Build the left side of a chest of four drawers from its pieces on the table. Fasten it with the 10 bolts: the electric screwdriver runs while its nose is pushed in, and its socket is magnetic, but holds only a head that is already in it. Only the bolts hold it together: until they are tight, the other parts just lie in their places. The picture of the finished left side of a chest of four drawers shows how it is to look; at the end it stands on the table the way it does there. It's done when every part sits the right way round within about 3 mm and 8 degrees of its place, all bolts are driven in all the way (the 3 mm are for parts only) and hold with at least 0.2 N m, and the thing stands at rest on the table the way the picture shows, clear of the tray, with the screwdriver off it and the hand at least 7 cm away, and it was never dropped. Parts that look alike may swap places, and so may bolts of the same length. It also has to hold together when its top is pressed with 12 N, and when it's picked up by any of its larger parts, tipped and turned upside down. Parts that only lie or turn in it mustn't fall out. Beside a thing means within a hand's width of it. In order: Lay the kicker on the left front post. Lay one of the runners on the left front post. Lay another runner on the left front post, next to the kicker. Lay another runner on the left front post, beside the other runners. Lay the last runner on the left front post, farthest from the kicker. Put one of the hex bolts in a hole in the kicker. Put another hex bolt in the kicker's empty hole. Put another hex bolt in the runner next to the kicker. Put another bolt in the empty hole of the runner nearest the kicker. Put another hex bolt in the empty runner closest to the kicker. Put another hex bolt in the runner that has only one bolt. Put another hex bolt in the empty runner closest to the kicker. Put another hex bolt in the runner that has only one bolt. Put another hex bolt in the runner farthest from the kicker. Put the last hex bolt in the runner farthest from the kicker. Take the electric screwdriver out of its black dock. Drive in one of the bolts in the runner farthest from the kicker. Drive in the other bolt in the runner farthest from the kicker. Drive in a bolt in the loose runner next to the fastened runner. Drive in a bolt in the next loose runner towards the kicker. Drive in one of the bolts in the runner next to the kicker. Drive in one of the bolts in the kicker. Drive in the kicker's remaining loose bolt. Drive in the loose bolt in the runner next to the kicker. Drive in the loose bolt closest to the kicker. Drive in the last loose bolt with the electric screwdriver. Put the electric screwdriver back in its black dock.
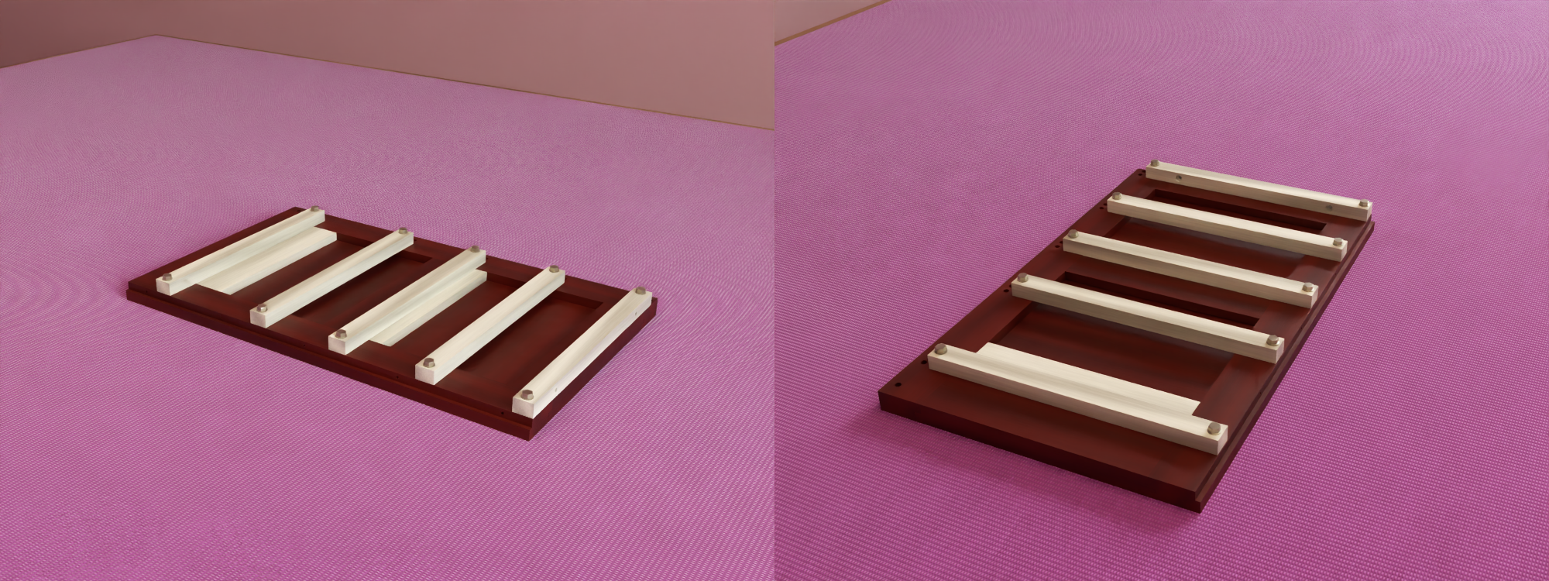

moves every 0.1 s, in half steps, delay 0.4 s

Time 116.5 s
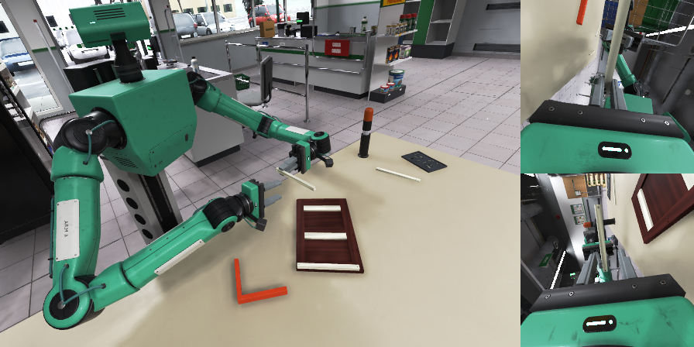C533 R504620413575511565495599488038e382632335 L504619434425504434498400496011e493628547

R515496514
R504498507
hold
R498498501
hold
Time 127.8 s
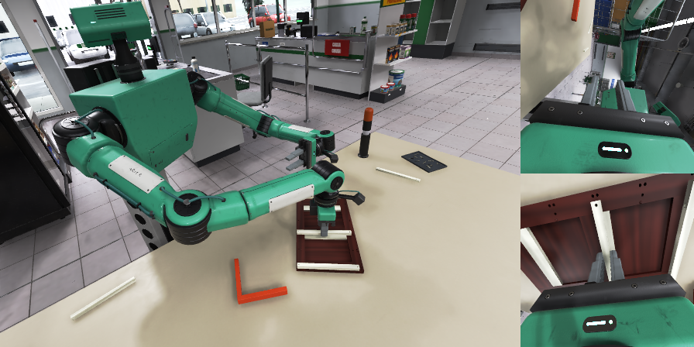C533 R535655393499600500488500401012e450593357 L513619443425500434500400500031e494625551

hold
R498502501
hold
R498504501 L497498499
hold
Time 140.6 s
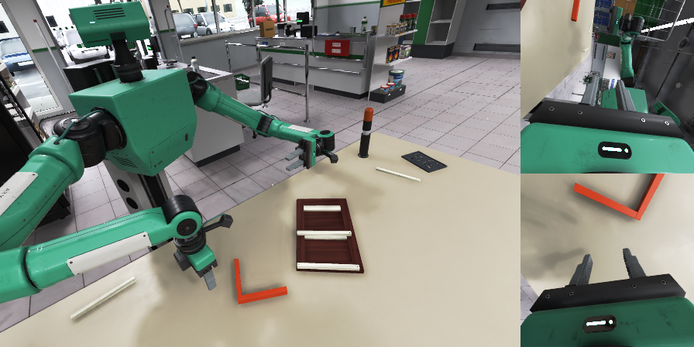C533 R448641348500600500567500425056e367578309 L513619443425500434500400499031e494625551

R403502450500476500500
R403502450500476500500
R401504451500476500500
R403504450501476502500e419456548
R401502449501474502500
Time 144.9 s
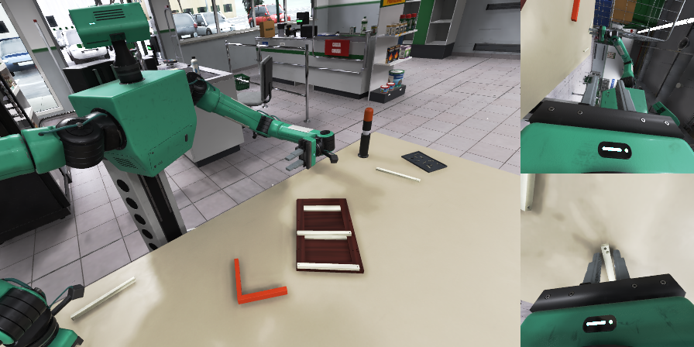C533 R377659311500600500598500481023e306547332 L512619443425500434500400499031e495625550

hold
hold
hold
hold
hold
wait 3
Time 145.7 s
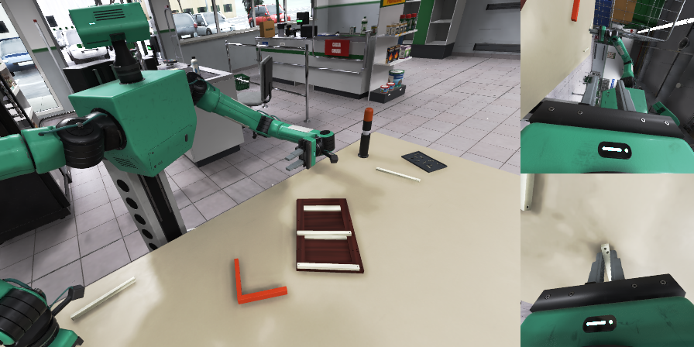C533 R377659311500600500598500481012e306547332 L512619443425500434500400499031e495625550

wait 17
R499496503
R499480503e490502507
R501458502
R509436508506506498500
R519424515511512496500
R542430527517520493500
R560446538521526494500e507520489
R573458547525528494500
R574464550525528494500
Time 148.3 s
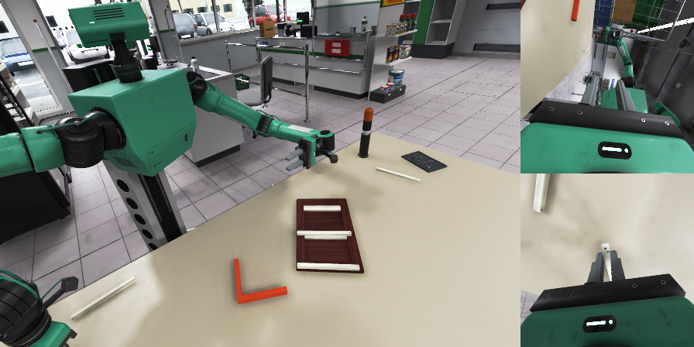C533 R379647312501600504597500477011e302545336 L512619443425500434500400499031e494625550

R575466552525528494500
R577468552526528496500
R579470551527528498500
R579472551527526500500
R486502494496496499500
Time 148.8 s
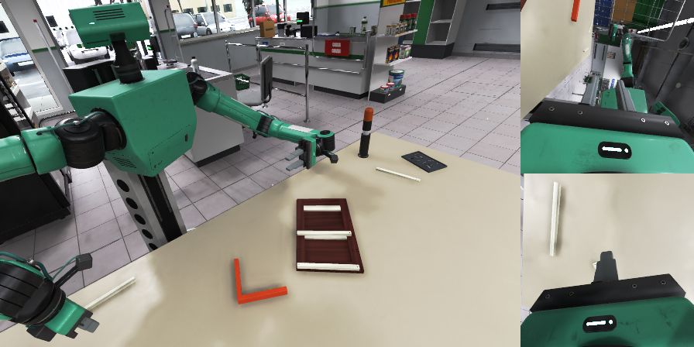C533 R397636324510597524588502453000e307550331 L513619443425500434500400499031e494625550

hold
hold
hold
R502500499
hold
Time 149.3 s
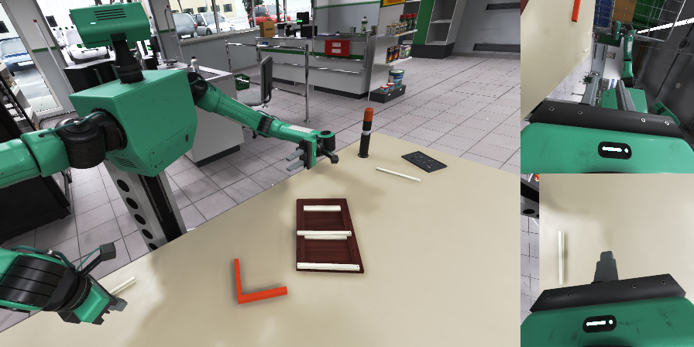C533 R405633328513594531583506445000e312553327 L513619443424500434501400499031e494625550

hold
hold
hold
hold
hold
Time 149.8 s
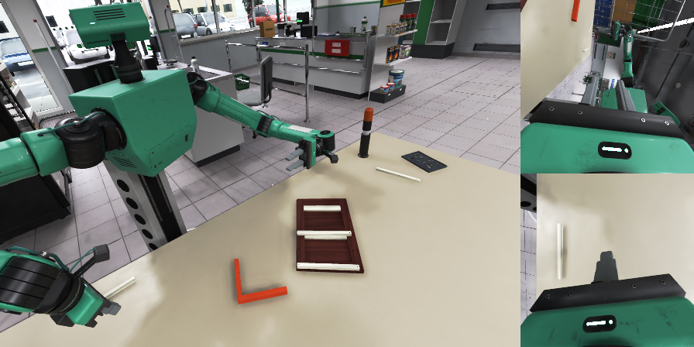C533 R404633328514594530584505446000e310552328 L513619443425500434500400499031e494625550

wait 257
R499498503500500500530
hold
hold
hold
R499490503 L499492504
R499472503 L504476513500496500500
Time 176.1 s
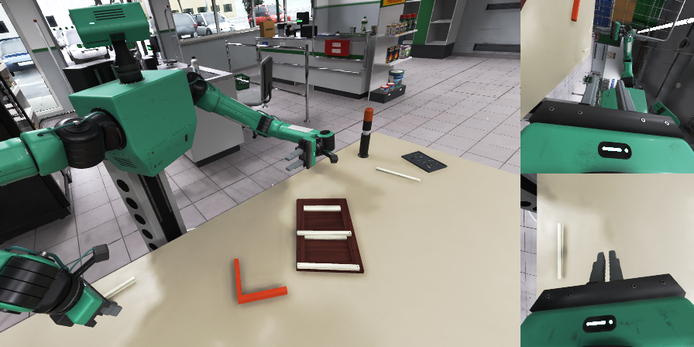C533 R404633328513594530584505446019e310552328 L512619443425500434500400499031e494625550

R499450503 L510458524500492500500
R499434504 L515440535500488500500
R499428503e490506507 L519424542500484500500
R499438503 L522416544500484500500
R499456503 L522412545498484501500
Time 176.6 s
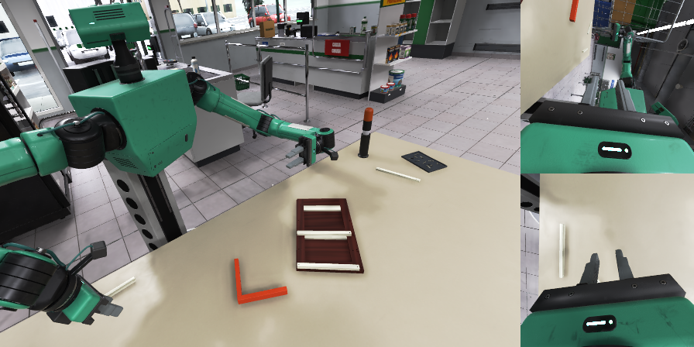C533 R404628328514594530584505446030e309551330 L514614445426500432500400499031e494624553

R500478500 L524410545498482501500e500460548
L522416544500484500500
L519424540500486500500
L517436535498488501500
L512450526498490501500
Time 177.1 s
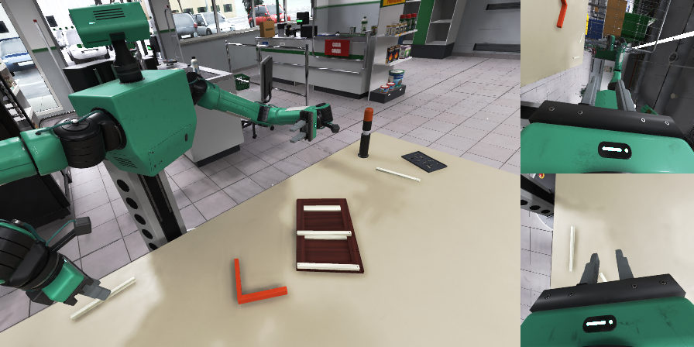C533 R404615328514594530584505446030e306551331 L519595455436500423500400499031e494617564

L508464519500494500500
L504480511
hold
L498498501498500501500
hold
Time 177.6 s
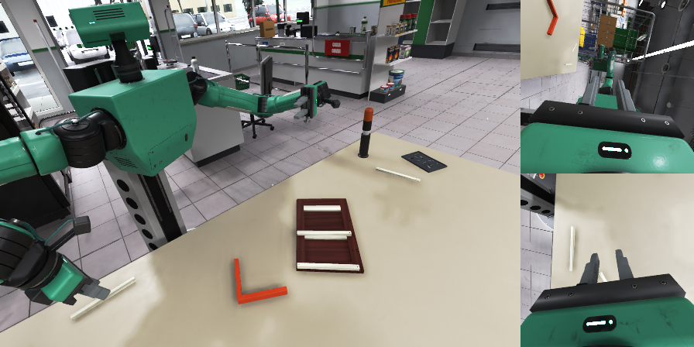C533 R404615328513594530584505446030e306551331 L524578464446500416501400499031e494609574

hold
hold
B501502499
B502508496
B503516491
B505524487
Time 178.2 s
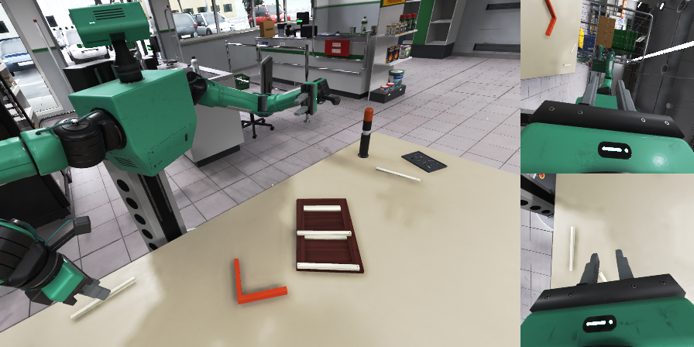C533 R404615328513594530584505446030e306551331 L524576464446500416501400500031e494608574

B507531483
B509538480
B511544476
B513550473
B514554470
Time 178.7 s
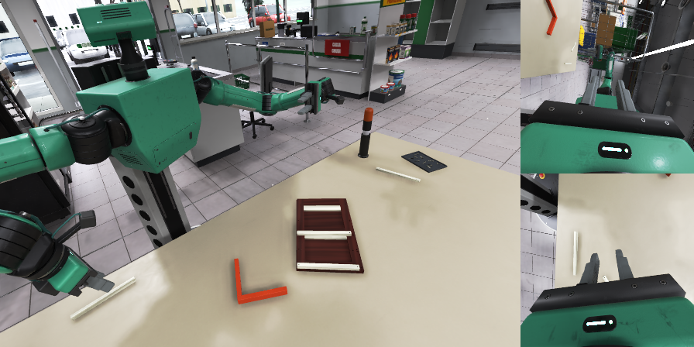C533 R405615334514594530582505444030e307551338 L529576466444500417501400500031e500608577

B515559467
B516563466
B517566464
B517568462
B517569462
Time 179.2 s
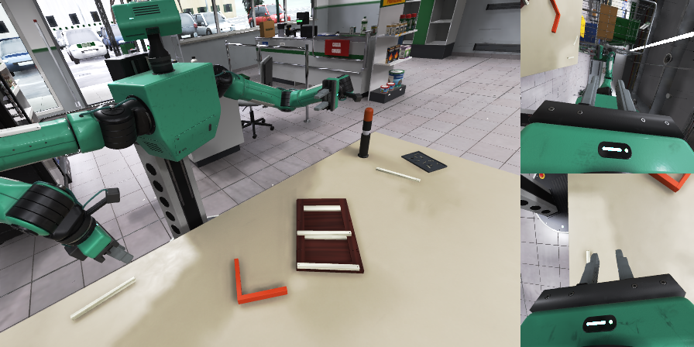C533 R408615352517594528576505436030e311551365 L545576472436500423501400500031e525608584

B518570462
B518569463
B518569462
B517566464
B516562466
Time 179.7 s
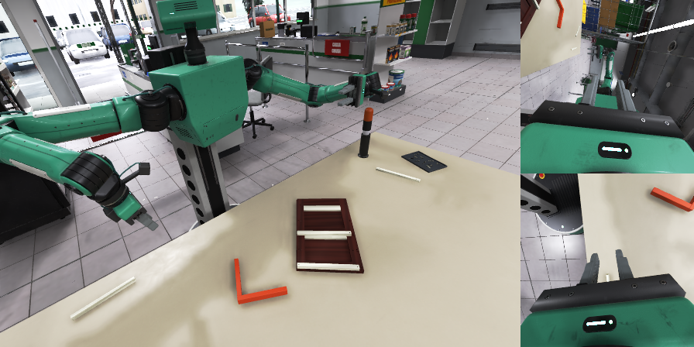C533 R416615378521594526567505426030e321551403 L567576478426500433501400500031e563608591

B515559468
B514556469
B512550472
B511543476
B509538479
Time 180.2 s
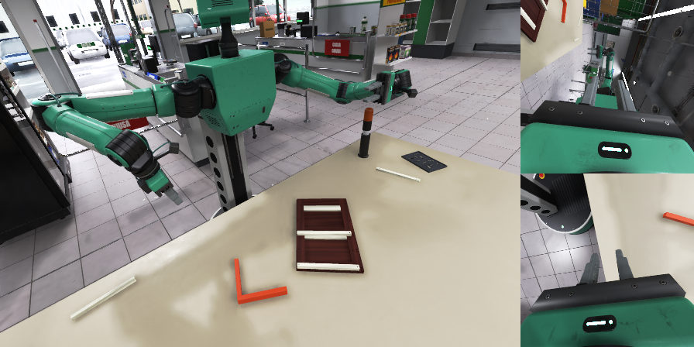C533 R428615404525594522555505417030e339551446 L593576480417500444501400500031e609608593

B507531483
B506524487
B504517491
B502509496
hold
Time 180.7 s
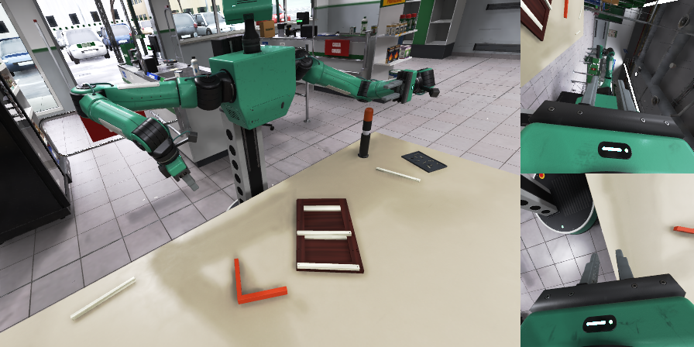C533 R436614418526594520548505412030e352551468 L607576480412500452501400500031e633608591

hold
hold
hold
hold
hold
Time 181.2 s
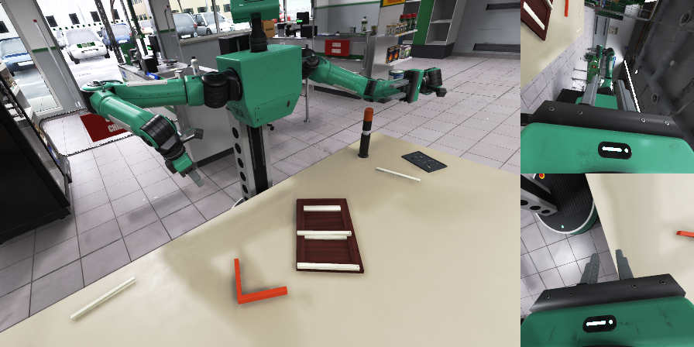C533 R438615421527594520546505411030e355551472 L610576480412500453501400500031e638608590

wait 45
L501500504
L513512507501500491500
L526528509505498482500
L540540513509498474500
L548550514511498467524
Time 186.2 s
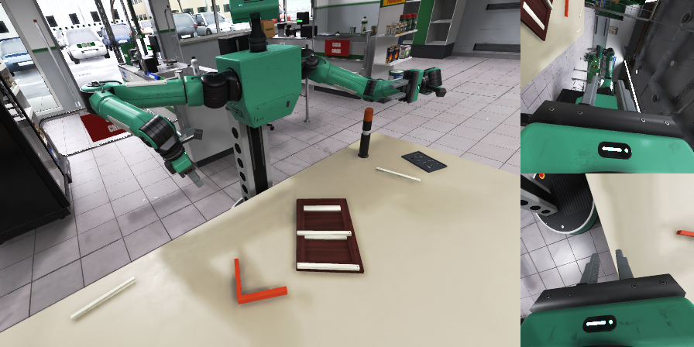C533 R438615421527594520546505411030e355551472 L610576480412500453500400499031e638608590

L553552515510498465500
L552554513510500465500
L550554514512500465500
L550556514512500465500
L553556515512500465500
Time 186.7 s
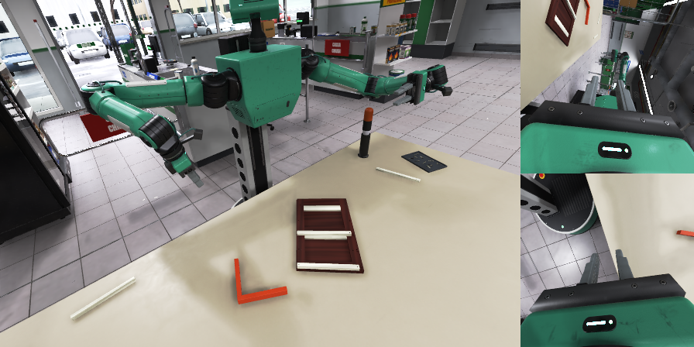C533 R438615421527594520546505411030e355551472 L619586482415521453479402493048e640602593

L550554514512500465500
L550552514512500465500
L551552516512502465500e508480498
L551554516513502467500
L550554514513502467500
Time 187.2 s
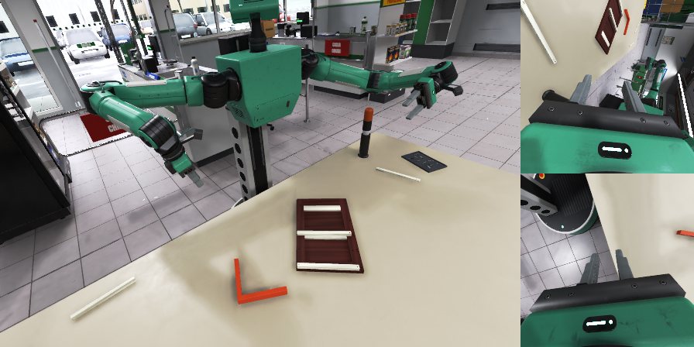C533 R438615421527594520546505411030e355551472 L632600485425549456453413484055e642598593

L550554514513502467500
L550554514512502465500
L550556514512502465500
L550556514515504466500
L548554514515504468500
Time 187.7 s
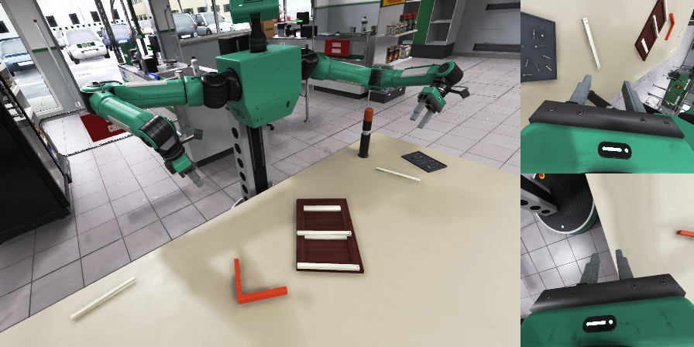C533 R438615421527594520546505411030e355552472 L646615488444574464428434477055e643594592

L548554514515504466500
L548556514515504466500
L548556512515504468500
L543556512515504468500
L536556510514502471500
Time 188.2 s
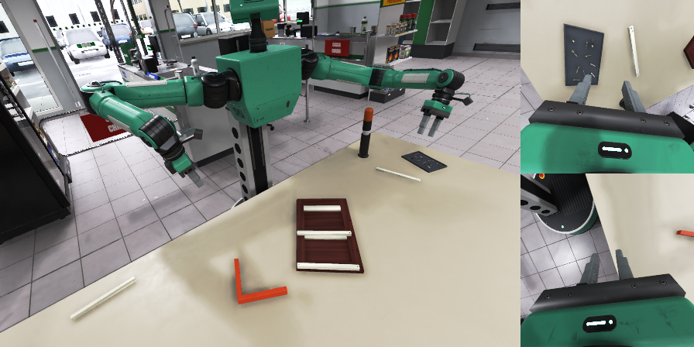C533 R438615421527594520546505411030e355552472 L660630491469592476411463473055e644593590

L521552508510502478500
L508542504507502487500e498506492
L501522502
L501506502
L499500503499500498500
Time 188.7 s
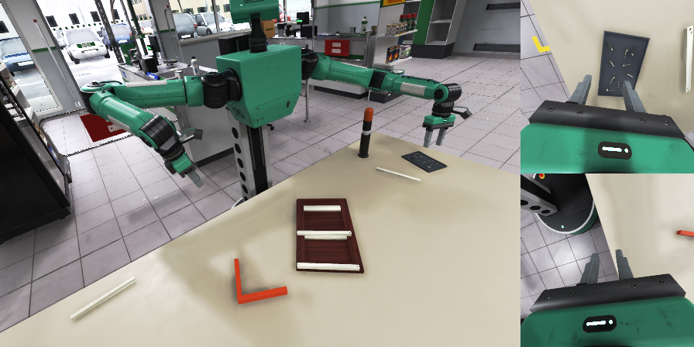C533 R438615421527594520546505411030e355552472 L673646494496599490404494473055e644595587

hold
hold
hold
hold
hold
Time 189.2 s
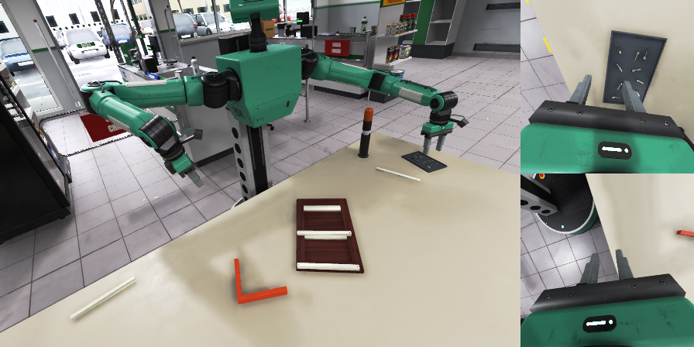C533 R438615421527594520546505411030e355551472 L674652495502600493403500474055e643596587

hold
hold
hold
hold
hold
hold
hold
hold
hold
hold
L501498502
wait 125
L499488503500498500500
L499470503500496500500
L496450499501492502500
L489434491503484501500
L473438475503478501500
L450462453503476503500
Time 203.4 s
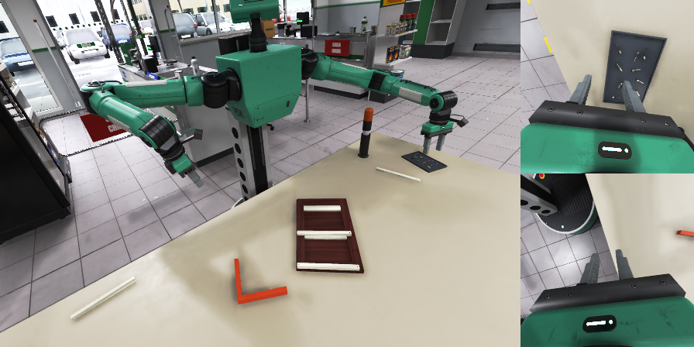C533 R438615421527594520546505411030e355551472 L674650495503600493404501473055e643595587

L434488435503474503500
L428504428503474503500
L428514428503474503500e490518428
L431518431503474501500
L433520431503474501500
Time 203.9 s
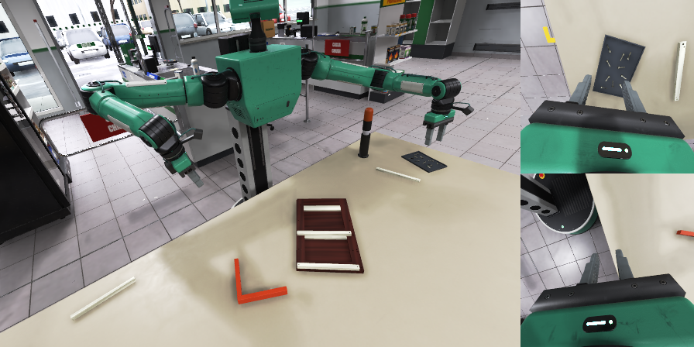C533 R438615421527594520546505411030e355551472 L666637487502600495410499457055e644594578

L434522435503476501500
L442526441503478501500
L454532453503480501500
L470538472503484501500
L486540490500490500500
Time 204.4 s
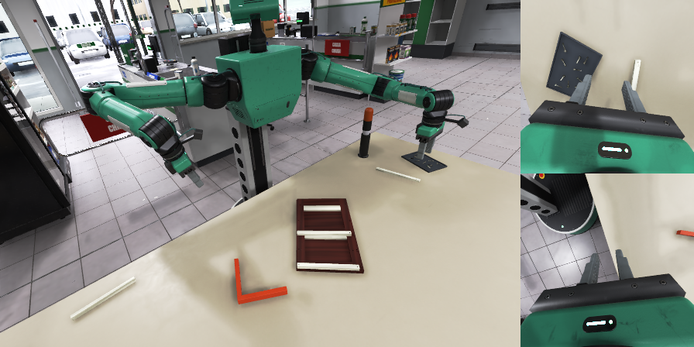C533 R438615421527594520546505411030e355552472 L647642468501600499423500436055e639600559

L497532499500494500500
hold
hold
hold
hold
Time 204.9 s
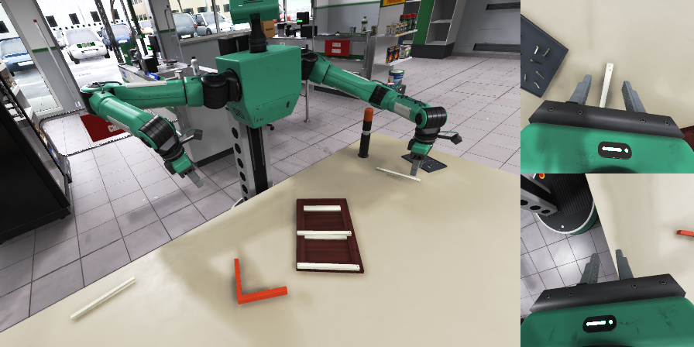C533 R438615421527594520546505411030e355552472 L638652459500600501434501425055e635605551

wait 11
L499504503498500501476
L499514503
L499520503
L498520501
L500518500
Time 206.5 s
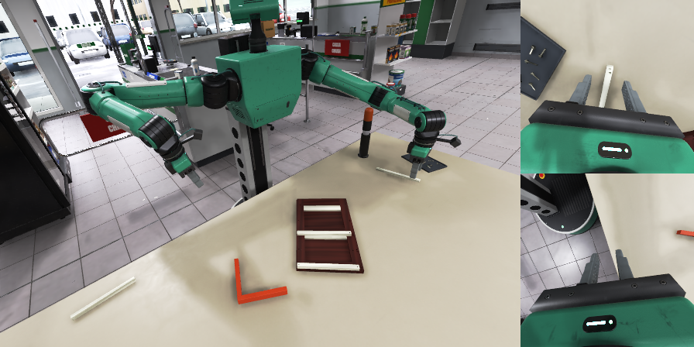C533 R438615421527594520546505411030e355552472 L638653459500600501434501425055e635605551

L501514502
L501510502500502500490
L501506502
L501504502
hold
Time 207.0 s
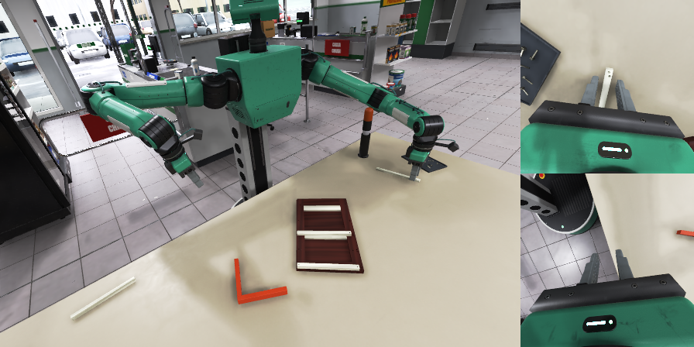C533 R438615421527594520546505411030e355552472 L638658458500600501434500425031e634607551

hold
L499498503500500500478
hold
hold
hold
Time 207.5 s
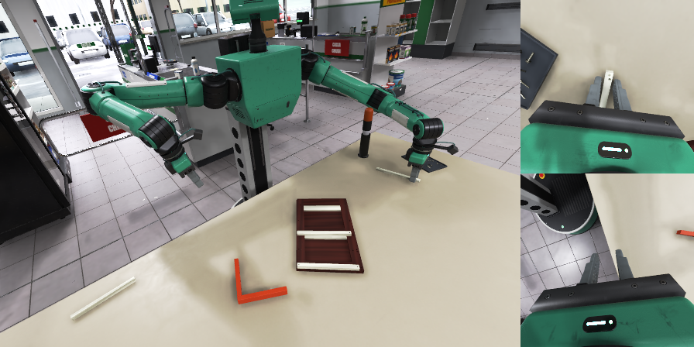C533 R438615421527594520546505411030e355552472 L638660458500600501433500425021e633608551

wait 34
L501490502e504490499
L501470504
L499446504496502501500
L495430504491506505500
L489422504485512507500
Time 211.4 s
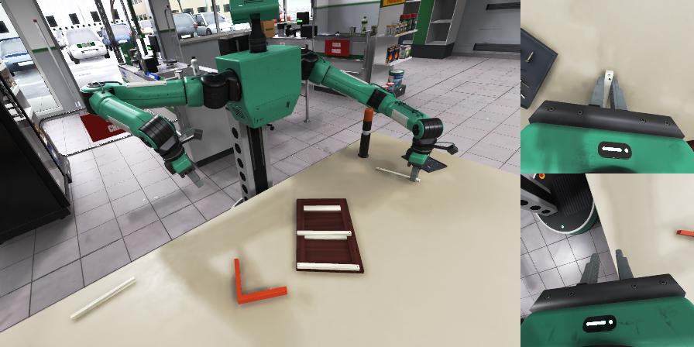C533 R438615421527594520546505411030e355552472 L638659458500600501433501426011e633608551

L474422504480520510500
L464424507476524510500
L459428509474524510500
L456428507474524510500
L456430507473522508500
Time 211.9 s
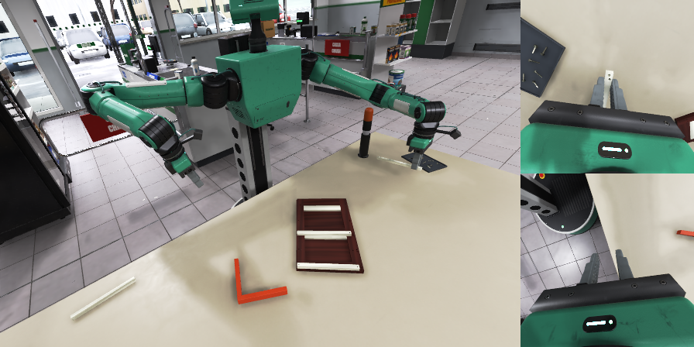C533 R438615421527594520546505411030e355552472 L636643459496600493429492430011e636603554

L454432508471522507500e508492533
L452434508471522507500
R508498504502498499500 L450432509471522507500
R526496511507496496500 L450434509470522505500
R548492519512492490508 L452432508470522503500
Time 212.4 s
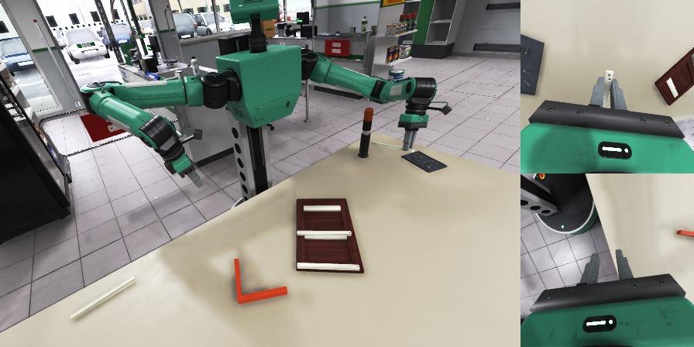C533 R438615421527594520546505411030e355552472 L624624460484594471417472452011e639602563

R569490527515490487500 L452432508469520501500
R585488532521488485500 L450432509469520501500
R594488534524486482500 L449432510469518501500
R599488534523484480500 L449432510466518500500
R597488537523486478500 L447436510466518498500
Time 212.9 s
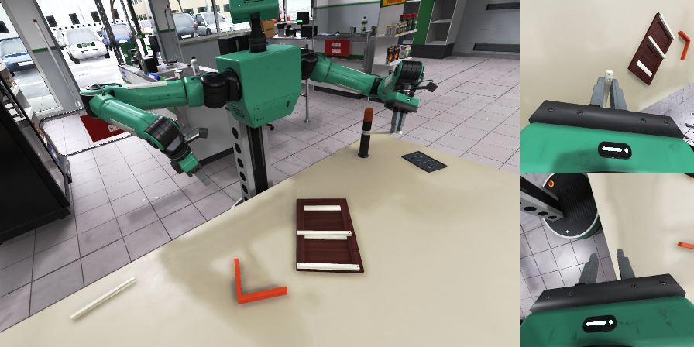C533 R445614423530591527550508414038e356553468 L611606462473583450411459480011e641601571

R598486541523486478500 L445436511466516498500
R598486539523486478500 L442438509466516498500
R599486536522488476500 L438442509466514498500
R599488536522488476500 L434446510465514496500
R596488539522488476500e567536440 L433452512465512496500
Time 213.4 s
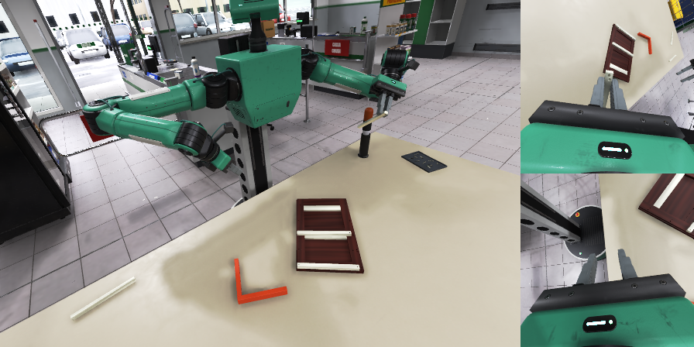C533 R471611432540577549563516424038e366561450 L597589464464565433410458508011e641602575

R598486541522490476500 L431460513465510494500
R598484539522490476500 L426472512465510494500
R596486539522490476500 L422488512465510494500
R595488538521492475500 L422510512465508494500
R596490539521494475500 L427528514465506494500
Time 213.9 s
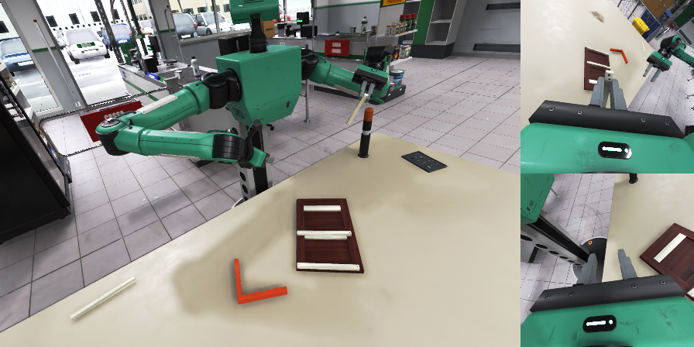C533 R498608441547556569575516436038e382572432 L580574466457543421411467531011e639606575

R596490541521494475500 L435542514465504494500
R595490542521494475500 L445550511467504494500
R591490543521494475500 L456550507471502494500
R586490547521494475500 L466544506477500494500
R574492550519496480500e578554501 L479532506484500496500
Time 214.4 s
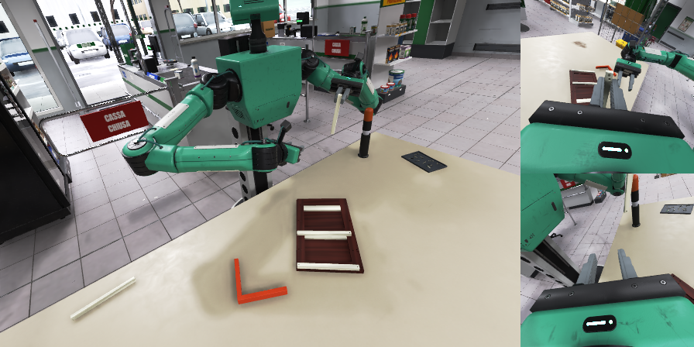C533 R525605451550529582583510446038e403584420 L560576469453518414412486545011e632620575

R552494553512498486500
R530496551 L497502503
R517498543501500497500 L498500501499500498500
R511498528
R504500513
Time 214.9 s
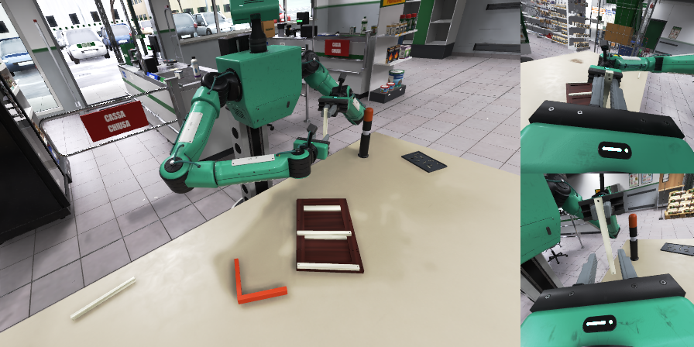C533 R548603463548502588588501452038e426601417 L551587470452502412412499548011e619636585

hold
hold
hold
hold
hold
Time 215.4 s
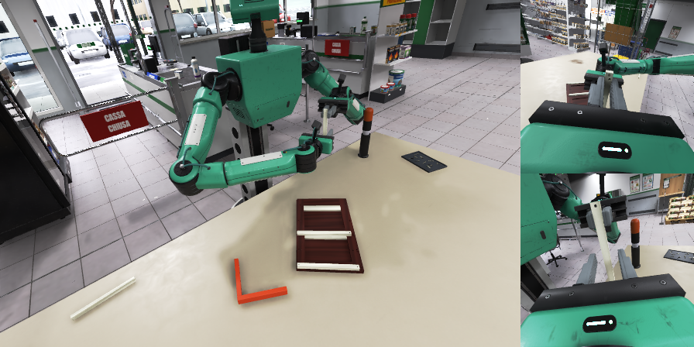C533 R552603471548500588588500452038e432605417 L551588470452502412412500548011e618635586

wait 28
R499498503500500500486
R499500504
R499500504501500497474
hold
R499498503500500500500
hold
hold
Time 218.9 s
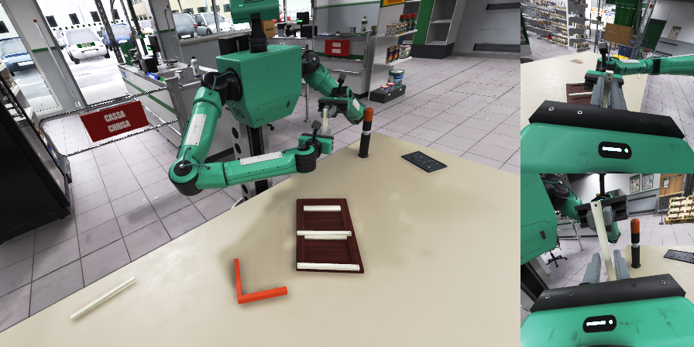C533 R552603471548500588588500452024e432605417 L551588470452502412412500548011e618635586

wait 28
L499498503500500500520
hold
hold
hold
R496498495 L503498510
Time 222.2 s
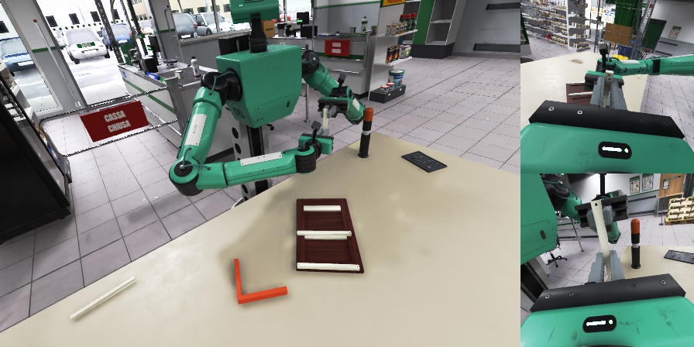C533 R552603471548500588588500452012e432606418 L551588470452502412412500548011e618635586

R487500477 L513498527503502497500
R481504458497500503500 L527496540510506491500
R482512447494500514500 L542488541516510483500
R486518441489500524500 L551478524522514476500
R488522441486502529500 L555466489524514476500
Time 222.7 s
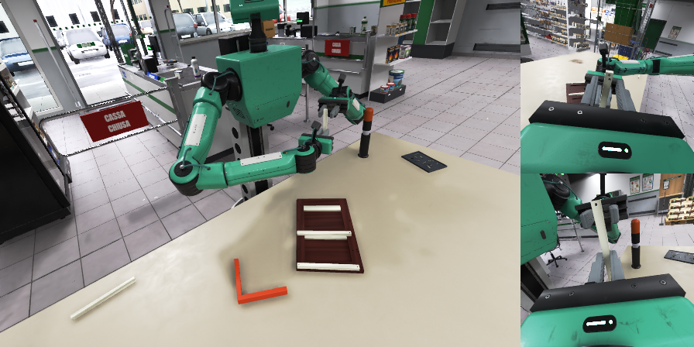C533 R551603470548500588588500452012e431605418 L552588472452502412412500548031e621633589

R488522441485502532500 L558462463524516476500
R487522439483504534500e503446482 L562468462524516476500e532440436
R488522441483506534500 L566482482524516476500
R489522443483506533500 L571500512524518476500
R489522445483506533500 L568516538525518478500
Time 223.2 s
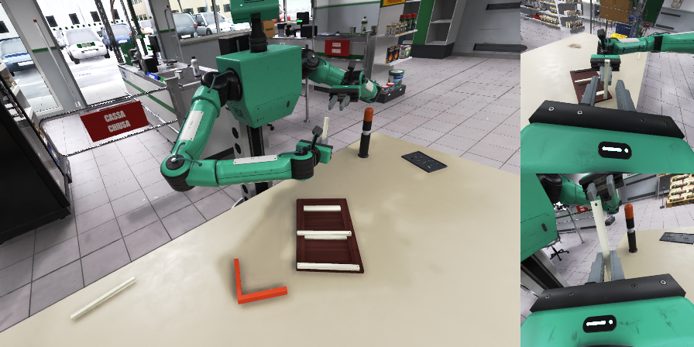C533 R547608455547516587586512451012e428596414 L564582475446526420418506557031e640604589

R491522442483508533500 L565524549525518478500
R491522442482510531500 L560528553525518478500
R489522443482512531500 L557532556525520478500
R489522443480512531500 L551534557525520480500
R489522443480512529500 L547532557523518480500
